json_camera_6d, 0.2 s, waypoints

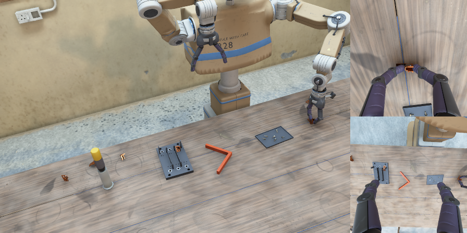R 144 -223 1308, 12 78 61, 95 -26 16, 126, tips 0 -74 146, 0 74 147. L 674 14 1504, 11 79 61, 23 57 -78, 16, tips 0 17 146, 0 -16 146. Base. Camera 1025, -12 -78 -61
{"right": {"position": [0.144, -0.223, 1.308], "rotation": [-0.285, -0.563, 0.776, 0.951, -0.265, 0.157], "gripper": 0.126, "thumb": [0.000, -0.074, 0.146], "index": [0.000, 0.074, 0.147]}, "left": {"position": [0.674, 0.014, 1.504], "rotation": [0.966, -0.229, 0.120, 0.233, 0.574, -0.785], "gripper": 0.016, "thumb": [0.000, 0.017, 0.146], "index": [0.000, -0.016, 0.146]}, "base": [0.000, 0.000, 0.000]}

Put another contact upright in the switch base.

{"right": {"position": [0.144, -0.223, 1.308], "rotation": [-0.285, -0.562, 0.776, 0.952, -0.264, 0.158], "gripper": 0.126, "thumb": [0.000, -0.074, 0.146], "index": [0.000, 0.074, 0.147]}, "left": {"position": [0.674, 0.014, 1.503], "rotation": [0.966, -0.229, 0.120, 0.233, 0.574, -0.785], "gripper": 0.001, "thumb": [0.000, 0.014, 0.145], "index": [0.000, -0.011, 0.145]}, "base": [0.000, 0.000, 0.000]}
